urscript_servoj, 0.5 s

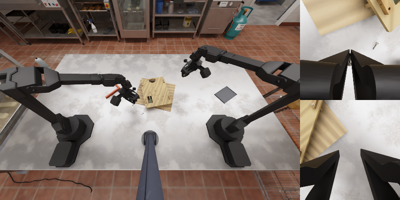R joints 34 5 100 1 65 -7, 399 -240 903, 13 11 -98, 64 -77 0, 30. L joints 58 11 109 18 56 12, 224 110 822, -17 -20 -96, -58 -77 26, 2. Head 0 60. Camera -93 0 1412, 50 0 -87, 0 -100 0
servoj([0.5876, 0.0847, 1.7516, 0.0217, 1.1310, -0.1147]) # right
rq_move(138) # right
servoj([1.0144, 0.1987, 1.9029, 0.3060, 0.9809, 0.2071]) # left
rq_move(248) # left
set_head([0.0006, 1.0462])

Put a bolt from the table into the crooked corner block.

servoj([0.9684, 0.2287, 1.8626, 0.4604, 0.9590, 0.4001]) # left
rq_move(255) # left
